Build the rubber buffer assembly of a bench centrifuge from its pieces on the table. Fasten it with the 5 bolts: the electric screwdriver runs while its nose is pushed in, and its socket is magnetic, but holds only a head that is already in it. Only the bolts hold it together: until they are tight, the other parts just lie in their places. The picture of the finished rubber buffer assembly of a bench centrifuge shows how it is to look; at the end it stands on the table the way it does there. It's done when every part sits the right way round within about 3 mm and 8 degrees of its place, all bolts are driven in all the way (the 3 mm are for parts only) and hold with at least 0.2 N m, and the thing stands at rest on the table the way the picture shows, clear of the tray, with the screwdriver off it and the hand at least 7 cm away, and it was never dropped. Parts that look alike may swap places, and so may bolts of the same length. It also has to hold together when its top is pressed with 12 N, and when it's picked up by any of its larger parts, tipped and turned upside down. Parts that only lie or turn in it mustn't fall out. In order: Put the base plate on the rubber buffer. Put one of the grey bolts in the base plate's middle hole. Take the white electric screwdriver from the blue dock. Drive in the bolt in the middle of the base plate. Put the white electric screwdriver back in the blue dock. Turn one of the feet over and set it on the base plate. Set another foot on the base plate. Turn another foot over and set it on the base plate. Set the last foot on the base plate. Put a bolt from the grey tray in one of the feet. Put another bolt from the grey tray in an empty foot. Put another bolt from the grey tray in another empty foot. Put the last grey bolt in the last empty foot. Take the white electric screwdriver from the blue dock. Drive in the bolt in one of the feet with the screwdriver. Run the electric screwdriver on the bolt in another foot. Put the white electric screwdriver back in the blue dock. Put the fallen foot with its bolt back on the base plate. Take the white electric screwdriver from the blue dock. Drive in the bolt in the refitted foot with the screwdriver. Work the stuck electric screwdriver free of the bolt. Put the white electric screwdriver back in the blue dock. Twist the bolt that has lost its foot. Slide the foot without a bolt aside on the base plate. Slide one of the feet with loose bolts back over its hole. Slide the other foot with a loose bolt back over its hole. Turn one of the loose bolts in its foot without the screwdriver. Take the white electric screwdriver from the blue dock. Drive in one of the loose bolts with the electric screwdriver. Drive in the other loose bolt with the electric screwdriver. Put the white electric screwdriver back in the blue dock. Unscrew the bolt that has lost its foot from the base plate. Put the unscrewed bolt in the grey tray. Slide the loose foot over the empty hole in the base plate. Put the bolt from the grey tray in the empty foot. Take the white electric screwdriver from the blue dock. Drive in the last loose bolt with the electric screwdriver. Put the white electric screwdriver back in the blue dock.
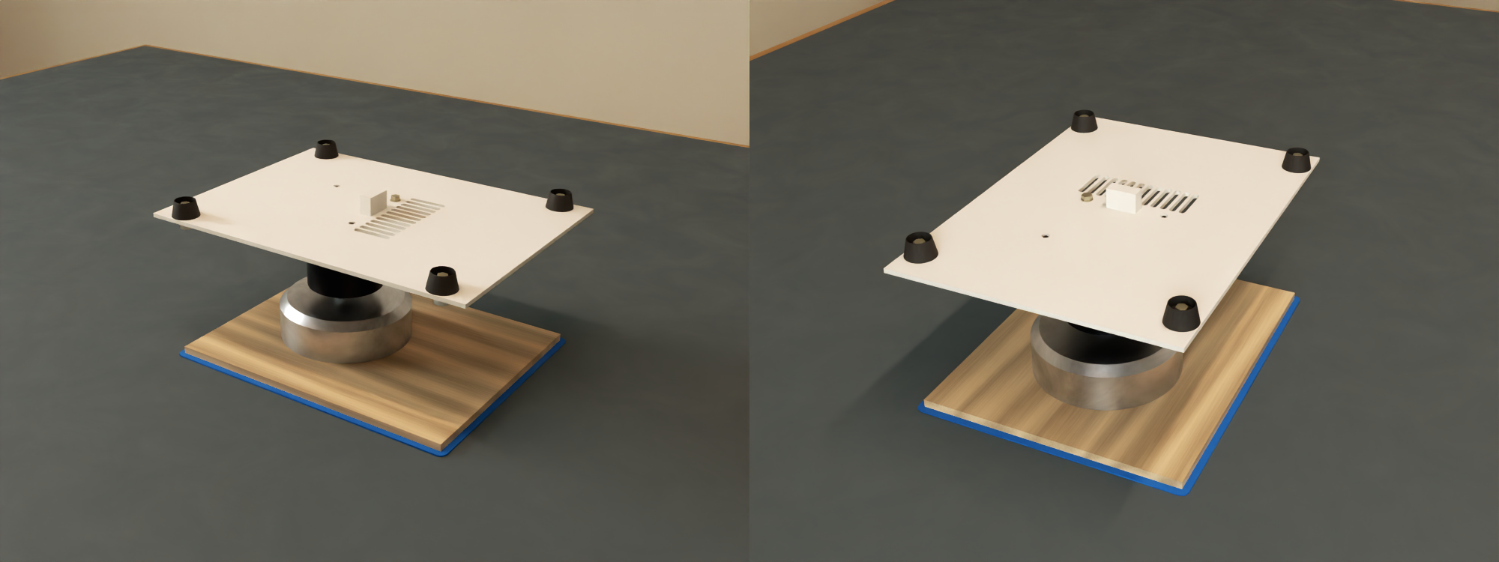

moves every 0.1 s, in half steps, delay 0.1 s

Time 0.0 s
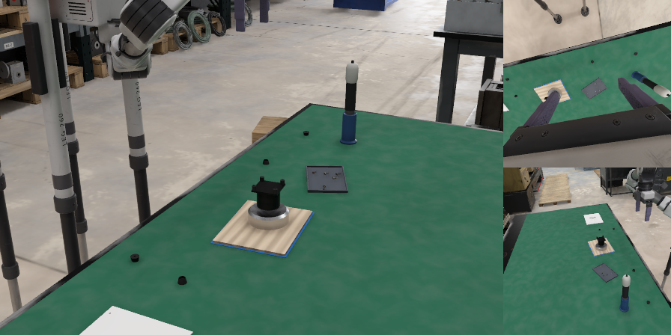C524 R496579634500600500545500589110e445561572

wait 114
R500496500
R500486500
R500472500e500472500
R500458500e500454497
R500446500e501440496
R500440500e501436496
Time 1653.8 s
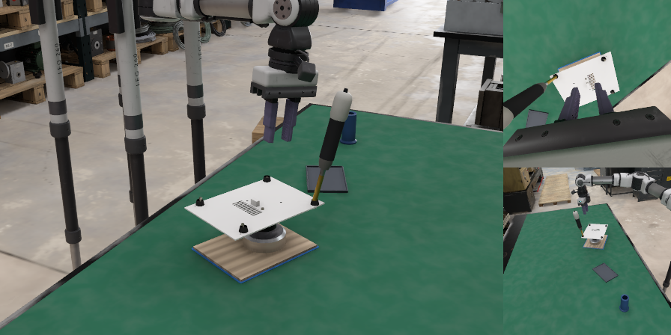C524 R509603519488599492417486446037e451553586

R514422508500500500509
R516424509
R519428512502500501506
R528442516
R536458519500500503504
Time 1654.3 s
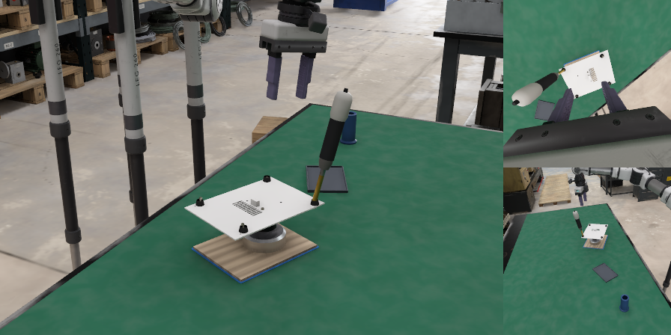C524 R513585521488599493417486446052e456544588

R548476523499500504500
R555488524500500507505
R559496527500500507500
R561498531500500507504
R560496533500500507500
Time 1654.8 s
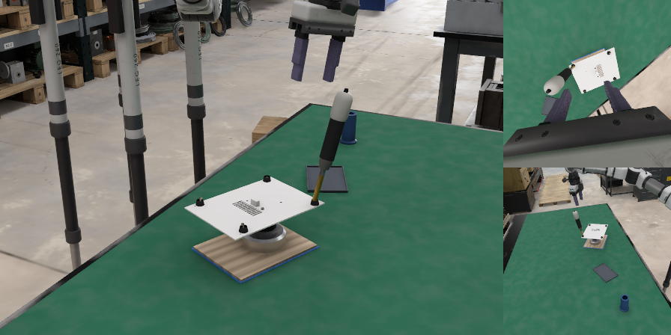C524 R527582528483598492418482446065e468542588

R561494531500500507500
R557498528500502507500
R552502524498500506504
R537508518
R523512512499500502500
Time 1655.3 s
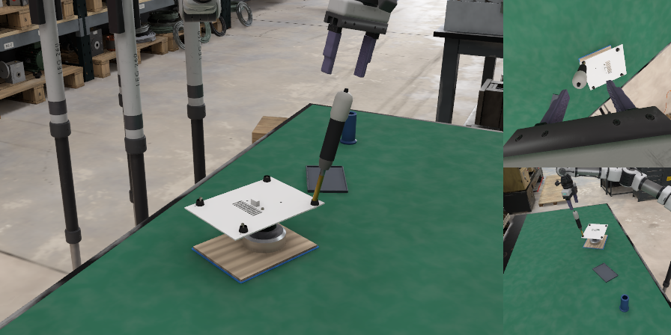C524 R540581535478597491419477447069e480542590

R508512506
R502510504
hold
hold
R498502499
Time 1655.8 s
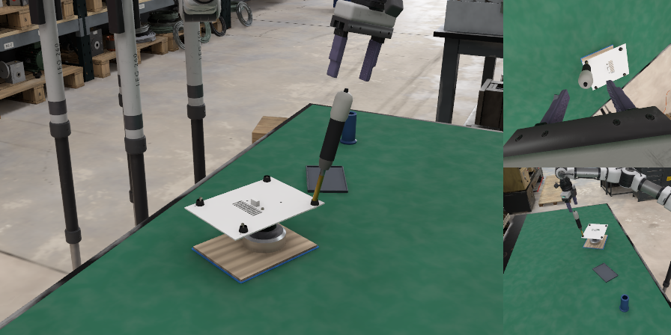C524 R541583536478597491419476447069e480542590

hold
hold
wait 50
R500504500
R500510500502500501495
R497524500500500503500
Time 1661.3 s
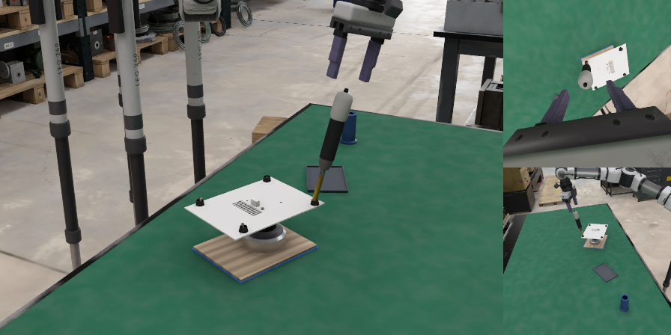C524 R541584536477597492419476447069e480543590

R497538500499500502490
R491548498499500502500
R486550495500500500485
R485552494
R489550494
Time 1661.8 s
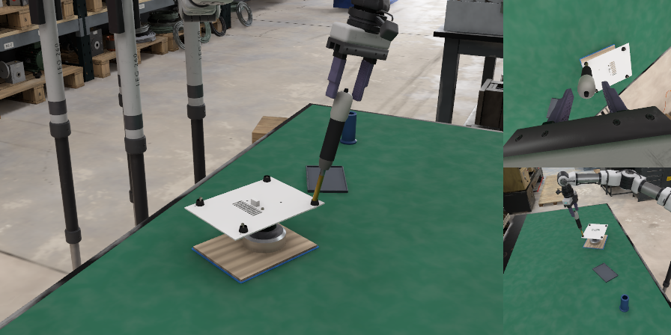C524 R538596535476597491419475447053e476548588

R492542497
R494532498e492522494
R497520498
R497512498
hold
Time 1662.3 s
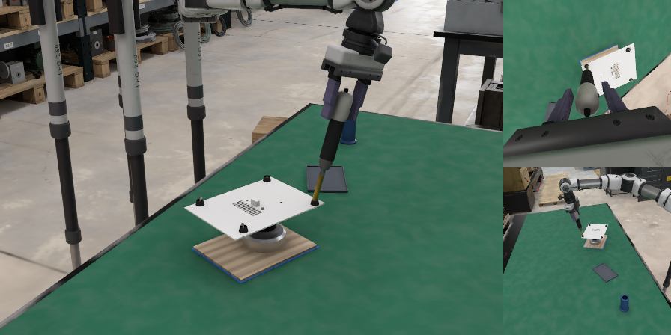C524 R537603534476597491419476447053e474552586

hold
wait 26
R502498501
hold
hold
hold
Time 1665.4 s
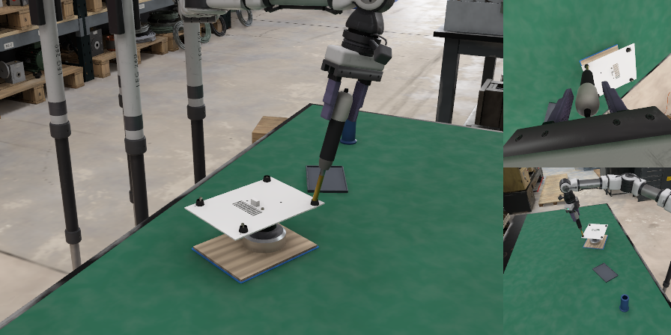C524 R537603534476597491419476447053e474552586

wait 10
R500500500499500502460
R500500500499500502460
R500500500500500500460
R500500500500500500460
R500500500500500500466
hold
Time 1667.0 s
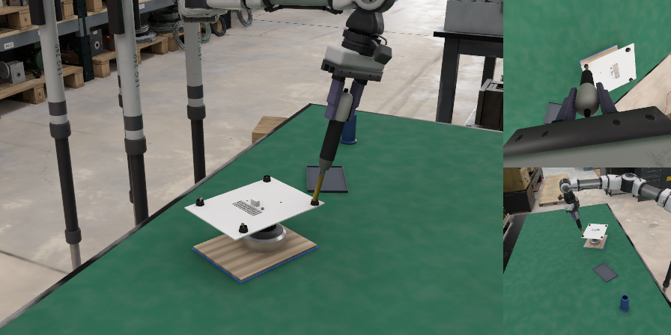C524 R537603534476597491419475447034e474552587

hold
hold
hold
hold
hold
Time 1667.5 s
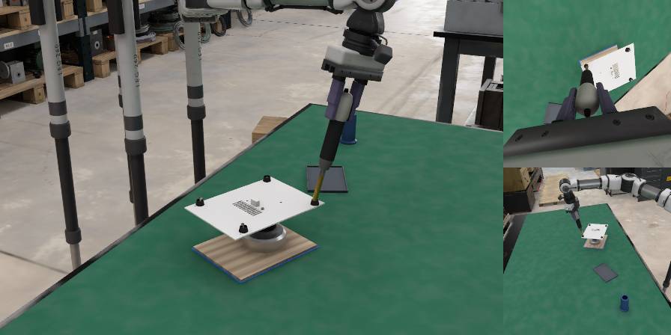C524 R537603534476597491419475447033e474552587

hold
hold
hold
hold
hold
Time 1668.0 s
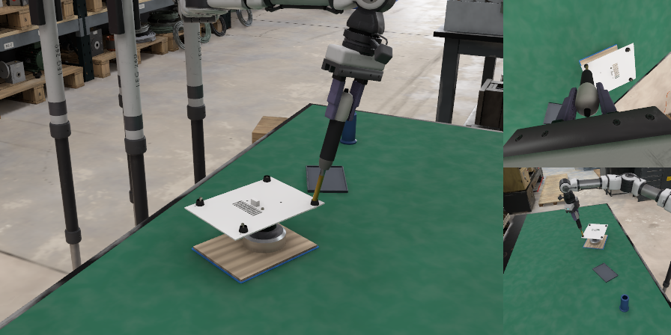C524 R537603534476597491419475447034e474552587

hold
hold
hold
hold
hold
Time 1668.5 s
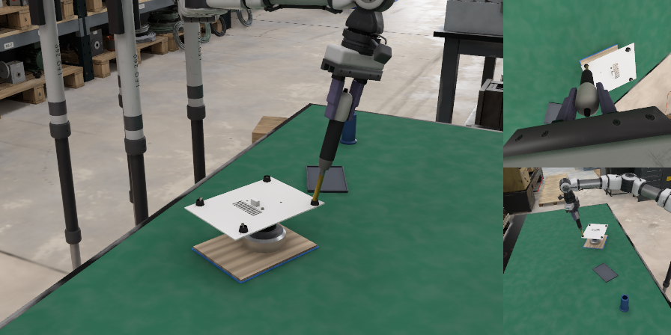C524 R537603534476597491419475447034e474552587

hold
hold
hold
hold
hold
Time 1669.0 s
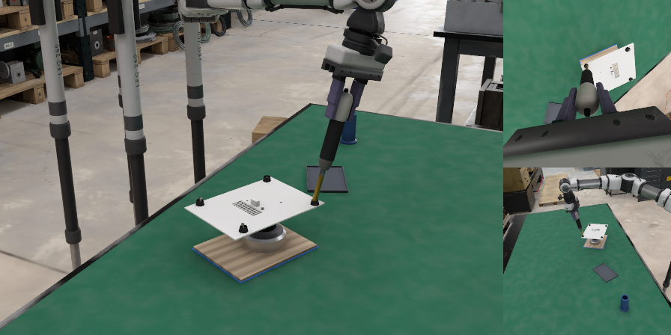C524 R537603534476597491419475447033e475552587

hold
hold
hold
hold
hold
